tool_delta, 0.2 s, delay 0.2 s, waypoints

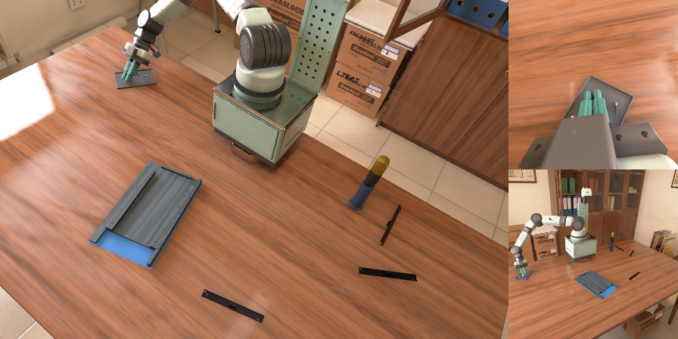R -378 922 1136, -37 72 -59, -85 0 52, 6. Camera 1703, 10 78 62, 99 -12 0

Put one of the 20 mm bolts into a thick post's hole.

R526490498495486507497
